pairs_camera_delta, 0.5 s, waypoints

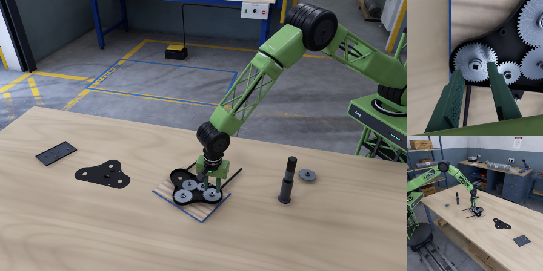R 33 204 1218, 0 81 58, -96 -17 24, 34. Base. Camera 923, 0 -81 -59

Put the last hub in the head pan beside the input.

position x=+0 y=-23 z=-16 rotation rx=+0.1 ry=+0.1 rz=-0.1 grip=+17 | base forward=+0 left=+0 turn_left=+0.0
